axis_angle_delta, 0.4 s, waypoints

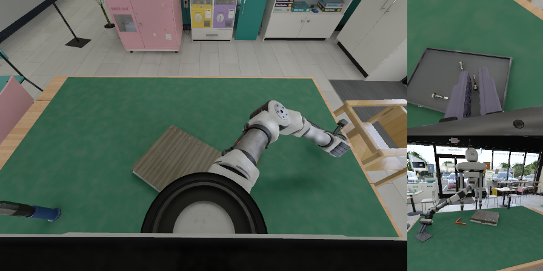R 703 -583 32, 76 -31 -58, -38 -93 0, 11. Base. Camera 239 1 703, 53 0 -85, 1 -100 0

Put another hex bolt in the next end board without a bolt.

position: 0.1 0.3 -0.9; rotation: 0.08 0.02 1.00 0.6
base: 0.0 0.0 0.0
